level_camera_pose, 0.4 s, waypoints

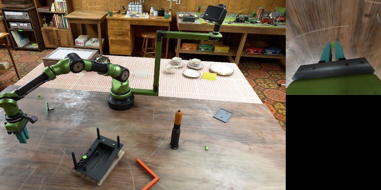R -543 701 676, 0 100 0, 3 0 -100, 16. Camera 1515, 1 55 84, 100 -2 0
R364675419500600500503500400016

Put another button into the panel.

R387672414501600500529500404013
